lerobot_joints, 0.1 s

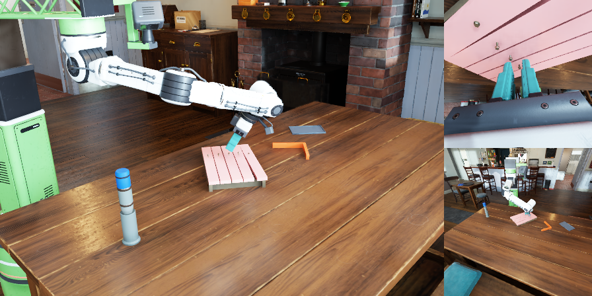R joints 12 85 -107 68 -68 95 41, 747 211 78, -49 -12 -86, 23 -97 0, 16. Torso joints 351. Base. Camera 1329 -1084 625, -40 84 -36, 91 42 -3
{"j1.pos": 12.0, "j2.pos": 84.9, "j3.pos": -106.8, "j4.pos": 67.7, "j5.pos": -68.5, "j6.pos": 95.3, "j7.pos": 40.7, "grip.pos": 17, "t1.pos": 351.0, "forward.pos": 0.0, "left.pos": 0.0, "turn_left.pos": 0.0}

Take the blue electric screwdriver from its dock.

{"j1.pos": 20.0, "j2.pos": 87.5, "j3.pos": -105.6, "j4.pos": 76.3, "j5.pos": -68.1, "j6.pos": 93.8, "j7.pos": 46.1, "grip.pos": 55, "t1.pos": 351.0, "forward.pos": 0.0, "left.pos": 0.0, "turn_left.pos": 0.0}
